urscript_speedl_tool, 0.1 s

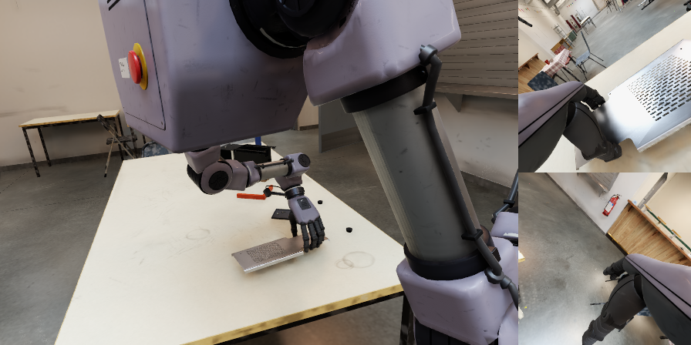R 504 279 435, 0 100 0, 85 0 53, 96, tips 15 -12 123, 26 105 124, 5 106 125, -16 106 122, -40 102 103. L 94 552 907, 0 100 -1, -40 1 92, 67, tips 15 -6 124, 24 -89 126, 5 -86 125, -15 -89 121, -36 -84 109. Base. Camera 591, -2 33 94, 100 7 0

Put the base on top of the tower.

speedl(in_tool([0.000, 0.000, 0.000, 0.00, 0.00, 0.00]), a=5) # right
rq_move(0) # right
set_thumb([0.000, 0.000, 0.000]) # right
set_index([0.000, 0.000, 0.000]) # right
set_middle([0.000, 0.000, 0.000]) # right
set_ring([0.000, 0.000, 0.000]) # right
set_little([0.000, 0.000, 0.000]) # right
speedl(in_tool([0.001, -0.001, -0.040, 0.00, 0.00, 0.00]), a=5) # left
rq_move(118) # left
set_thumb([0.000, 0.000, 0.000]) # left
set_index([0.000, 0.000, 0.000]) # left
set_middle([0.000, 0.000, 0.000]) # left
set_ring([0.000, 0.000, 0.000]) # left
set_little([0.000, 0.000, 0.000]) # left
set_base([0.000, 0.000, 0.00])
